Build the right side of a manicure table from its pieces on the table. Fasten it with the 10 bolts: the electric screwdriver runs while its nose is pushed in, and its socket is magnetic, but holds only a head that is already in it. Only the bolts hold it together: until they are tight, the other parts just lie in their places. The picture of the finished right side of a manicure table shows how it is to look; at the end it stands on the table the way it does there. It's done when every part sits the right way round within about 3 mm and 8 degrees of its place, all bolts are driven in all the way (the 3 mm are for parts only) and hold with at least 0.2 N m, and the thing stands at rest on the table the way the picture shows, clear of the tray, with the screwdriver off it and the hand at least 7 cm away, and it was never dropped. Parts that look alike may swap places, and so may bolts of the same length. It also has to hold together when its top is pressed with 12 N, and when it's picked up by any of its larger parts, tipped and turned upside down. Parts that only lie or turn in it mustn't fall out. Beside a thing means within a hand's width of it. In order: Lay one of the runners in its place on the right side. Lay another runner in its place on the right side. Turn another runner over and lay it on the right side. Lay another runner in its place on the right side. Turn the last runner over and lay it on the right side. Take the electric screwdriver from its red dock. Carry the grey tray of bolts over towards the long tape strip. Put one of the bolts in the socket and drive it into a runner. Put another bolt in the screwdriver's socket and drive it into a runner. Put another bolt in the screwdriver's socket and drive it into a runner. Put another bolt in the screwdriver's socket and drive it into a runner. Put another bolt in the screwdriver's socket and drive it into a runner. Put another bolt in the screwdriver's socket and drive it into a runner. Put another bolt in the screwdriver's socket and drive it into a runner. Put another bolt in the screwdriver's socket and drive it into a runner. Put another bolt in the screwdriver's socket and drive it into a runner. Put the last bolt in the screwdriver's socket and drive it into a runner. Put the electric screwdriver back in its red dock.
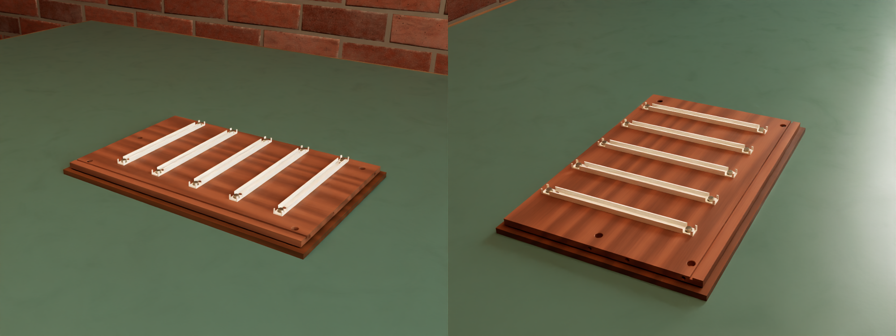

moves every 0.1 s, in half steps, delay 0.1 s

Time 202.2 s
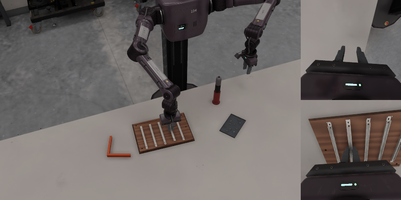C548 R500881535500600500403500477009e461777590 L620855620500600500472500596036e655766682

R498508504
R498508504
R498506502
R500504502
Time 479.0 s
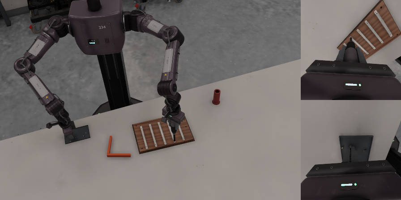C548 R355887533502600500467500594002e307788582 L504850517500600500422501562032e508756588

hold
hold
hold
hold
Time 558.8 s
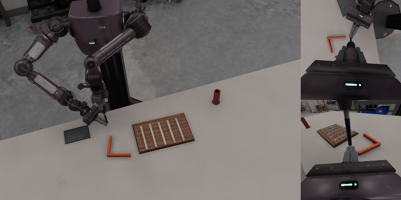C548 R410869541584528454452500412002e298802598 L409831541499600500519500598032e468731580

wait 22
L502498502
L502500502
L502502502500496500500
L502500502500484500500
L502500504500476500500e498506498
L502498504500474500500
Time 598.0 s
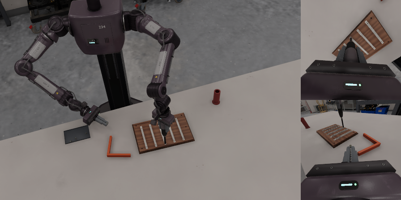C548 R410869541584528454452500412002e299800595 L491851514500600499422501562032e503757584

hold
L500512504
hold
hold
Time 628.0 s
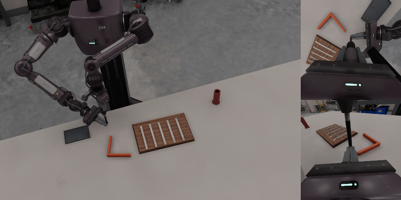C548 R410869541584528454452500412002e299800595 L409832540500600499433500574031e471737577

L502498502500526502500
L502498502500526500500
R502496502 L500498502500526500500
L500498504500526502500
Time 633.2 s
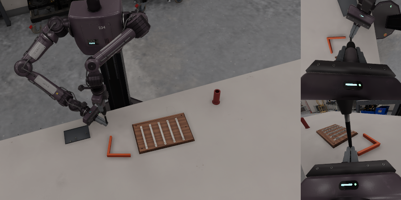C548 R410869541584528454452500412002e299800596 L409832541499600500518500598031e467730580

hold
R502500502500500500515
R502500502500500500512
hold
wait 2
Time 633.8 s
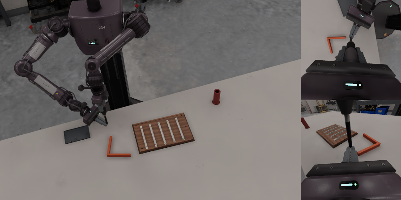C548 R410869541584528454452500412009e299800595 L409832540499600500518500598031e467730580

L502498504
hold
hold
hold
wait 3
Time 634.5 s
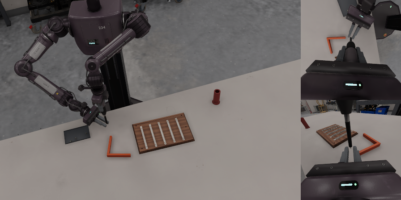C548 R410869541584528454452500412014e299800595 L409832541498600500518500598031e468731580

hold
hold
hold
hold
hold
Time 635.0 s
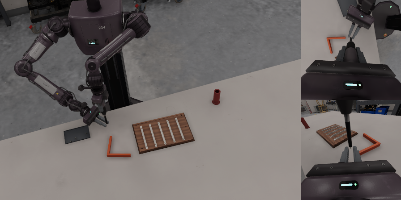C548 R410869541584528454452500412014e299800595 L409832541498600500518500598031e468731580

hold
hold
hold
hold
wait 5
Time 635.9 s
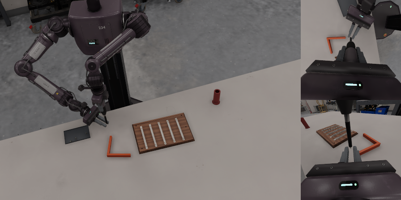C548 R410869541584528454452500412014e299800595 L409832541498600500518500598031e468731580

hold
hold
hold
hold
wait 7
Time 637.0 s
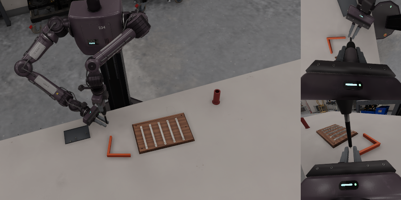C548 R410869541584528454452500412014e299800595 L409832541498600500518500598031e468731580

R498496504
R495496506 L502496502
R489494509 L502492502
R481490514 L502490502
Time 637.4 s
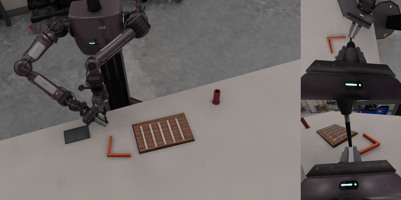C548 R409869541584528454452500412014e298800596 L409832541498600500518500598031e468731580

R475488518502500500500 L506490503500496500500
R469488519508502499500 L514492505500490500500
R471492514518506499496 L529498508500478500500
R477498510532510497500 L549504508500460500500e536504503
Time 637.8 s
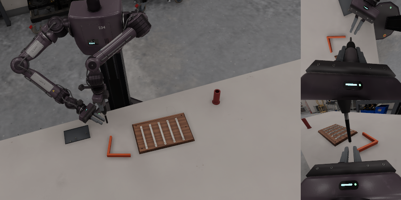C548 R403867544584529454451503413014e293796600 L411831541499600500515500599031e469730581

R480502504544514496500 L567508509500446500500
R484506499554520498506 L579512510500434500500
R488508497560526497500e496478494 L585518511500428500500
R486510495562530497500 L587518513500426500500
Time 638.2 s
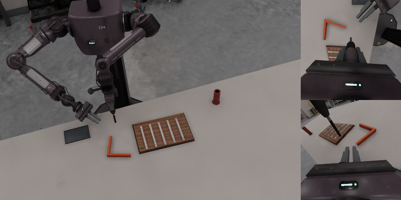C548 R398867545580542456442531424010e289792602 L424833542499600499475500597031e482732582

R484508495562534497500 L589516515502432500500
R484508495560536499500 L589514513502444500500e563516529
R486506497558538499500 L591512513500460500500e565522533
R486506497556540499500 L593508512500476498500
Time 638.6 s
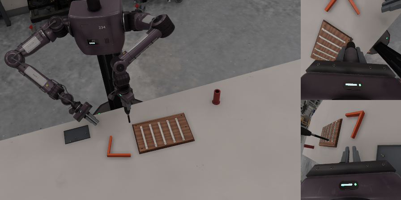C548 R394870543570560461429560464010e289789601 L444838544499600500430500572031e498737588

R486506497552544502500 L591510513500486498500
R484508497550546504500 L583510511
R484508497550548504500e520494470 L563512509500500500500e538524529
R484506495548550504500 L539514505e527532514
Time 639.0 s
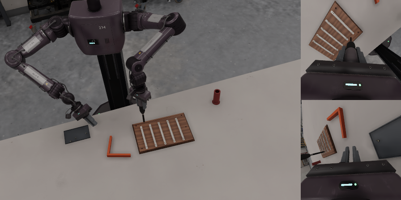C548 R391872542558575468425565515010e290787598 L464841546500600499422500562031e512741597

R482506495545552506500 L520516504
R482506495543554507500 L504514504
R482506497541556509500 L498512504
R482504497537558511500 L496508502
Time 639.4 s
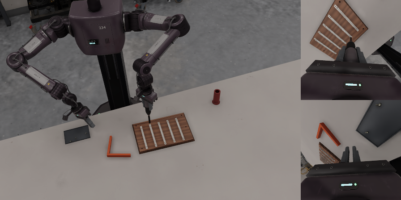C548 R387873541544587477439548563010e295787592 L470845547499600499422500563031e516746599

R482504497535560511500 L498504502
R482506497533560513500 L500502502
R482506497529562516500
R482504497525562516500e547500466
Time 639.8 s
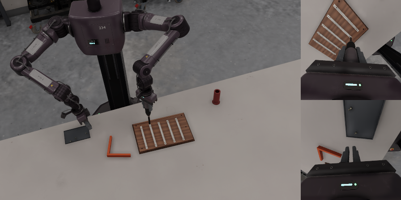C548 R383875540527595486473522594010e303788586 L469847547500600499422500563031e516747598

R482506499523560516500
R484508499520558518500
R486510499515550517500e546494472
R488516499509538513500e538484475
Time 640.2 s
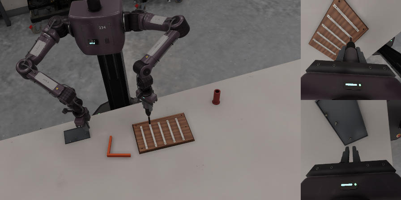C548 R380877539510599495517503598010e312789580 L470847547500600499422500563031e516747598

R490518499505526510500e529488482
R494518500502512504500
R496514502502504502500e513498493
R498508502
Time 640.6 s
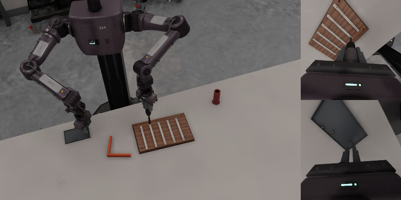C548 R378881538502600499537500593010e318787576 L470847547499600499422500563031e516747598

R500502500
hold
hold
hold
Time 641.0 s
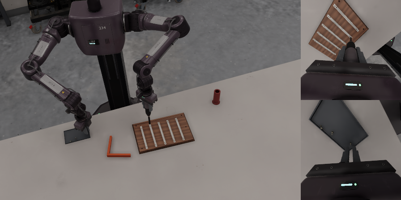C548 R378882538502600500538500593010e319786575 L470847547499600499422500563031e516747598

hold
hold
hold
hold
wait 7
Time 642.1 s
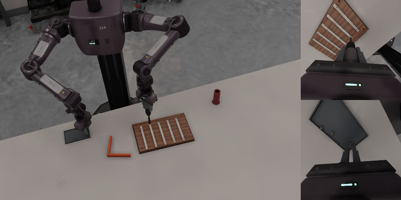C548 R378882538502600500538500593010e319786575 L470847547499600499422500563031e516747598

hold
hold
hold
hold
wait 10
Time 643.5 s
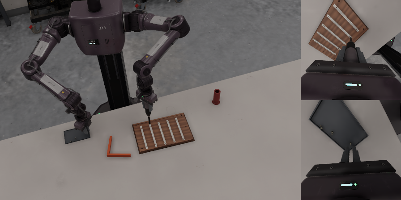C548 R378882538502600500538500593010e319786575 L470847547499600499422500563031e516747598

hold
hold
hold
hold
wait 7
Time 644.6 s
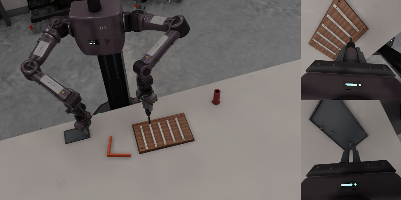C548 R378882538502600500538500593010e319786575 L470847547499600499422500563031e516747598

hold
hold
hold
hold
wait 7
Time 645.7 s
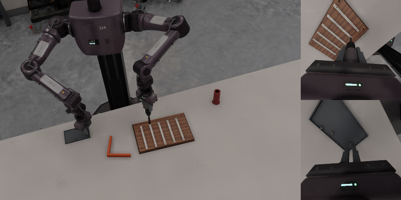C548 R378882538502600500538500593010e319786575 L470847547499600499422500563031e516747598

hold
hold
hold
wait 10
R494500504 L498498504
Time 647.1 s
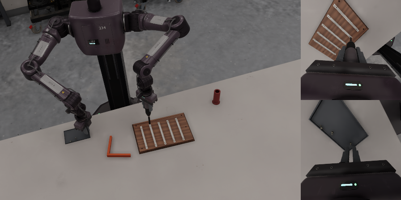C548 R378882538502600500538500593010e319786575 L470847547499600499422500563031e516747598

R490502505 L498502504
R487504507 L498504504
R485506509 L498504502
R485508507498502498500 L498504502
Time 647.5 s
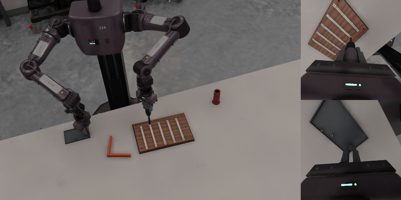C548 R376883539502600500538500593010e317787576 L470848547499600499422500563031e516748598

R487510507 L498502504
R491510507500500500500 L498502504
R494510504 L498500502
R498508502
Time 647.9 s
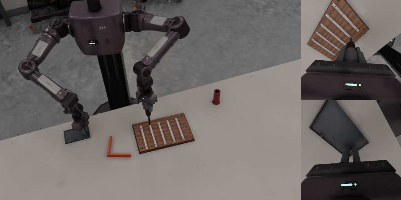C548 R373885540502600499538500592010e315788578 L469849547500600499422500563031e516749598

R500506502
R500504502
hold
R500500502
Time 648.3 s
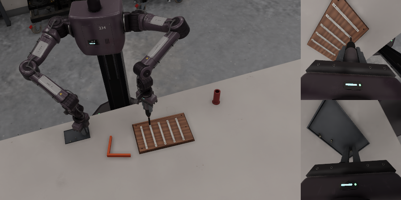C548 R374887540502600499538500592010e315788578 L469849547500600499422500563031e515749598

R500500502500500500496
hold
hold
hold
hold
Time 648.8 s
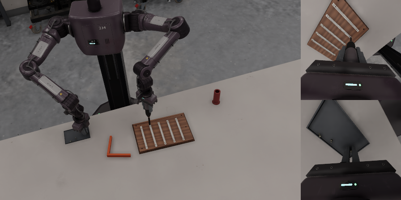C548 R374887540502600499538500592007e315789577 L469849547500600499422500563031e515749598

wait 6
R498498502
R496496500
R492494499
R488494499
R486498499
R484500497
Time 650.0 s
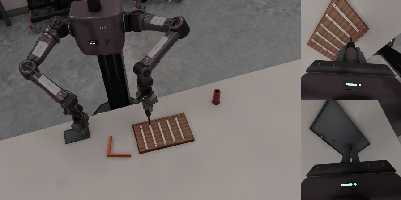C548 R372886540502600499538500592007e314788578 L469849547500600499422500563031e515749598

R488500499
R494500500
hold
R498500502500500500504
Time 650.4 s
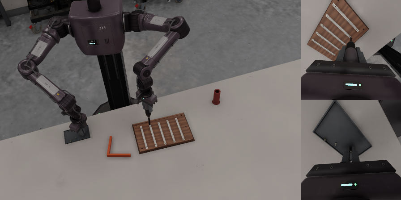C548 R370887539502600499538500592007e313788578 L469849547500600499422500563031e515749598

hold
hold
hold
hold
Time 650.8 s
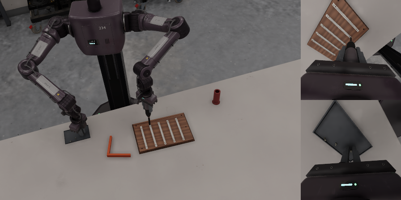C548 R370887539502600499538500592011e313788578 L469849547500600499422500563031e515749598

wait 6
R500500502
R504500500
R508498499
R510498497
R512498497
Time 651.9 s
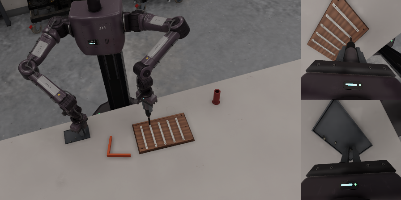C548 R371887538502600499538500592011e314788578 L469849547500600499422500563031e515749598

R512498499
R510498499
R506500500
R502502500
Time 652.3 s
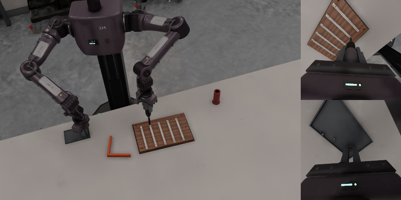C548 R374887537502600499538500592011e317789577 L469849547500600499422500563031e515749598

hold
hold
hold
hold
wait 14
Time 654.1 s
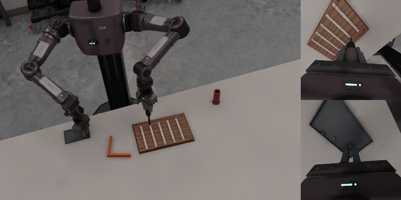C548 R374887537502600499538500592011e317789577 L469849547500600499422500563031e515749598

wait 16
R498502502500500500490
hold
L498498502
L498500502
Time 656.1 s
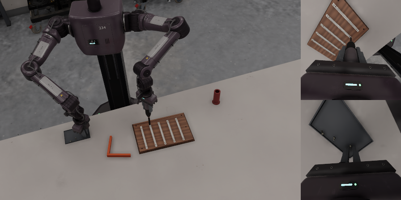C548 R374887537502600499538500592006e318789577 L469849547500600499422500563031e515749598

R498502504500500498500 L500502502
L500504504
L498506504
hold
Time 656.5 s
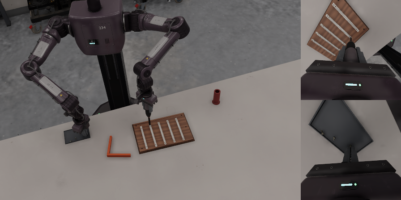C548 R374887537503600499538500592002e317789577 L470850547500600499422500563031e516749598

R498502502 L498504502
hold
hold
hold
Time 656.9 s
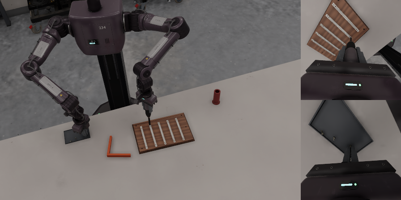C548 R374887537503600499538500592002e317789577 L469850547500600499422501563031e515749597

hold
hold
hold
hold
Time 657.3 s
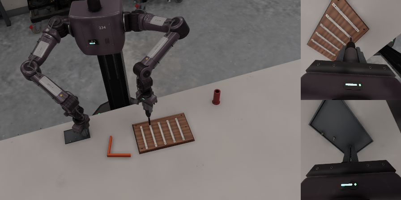C548 R374887537503600499538500592002e317789577 L469850547500600499422501563031e515749597

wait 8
R498496502 L498504502
R498490502 L498506502
R500480500
R500470502500498500500 L500508504
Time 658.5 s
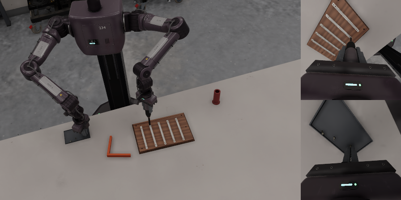C548 R374886537503600499538500592002e317788577 L469850547500600499422501563031e515749597

R502468502498490496500 L500510504
R506470503495480492500 Le504516498
R510474505491466489500 L498508502
R514482505487452485500e469484515 L498510502
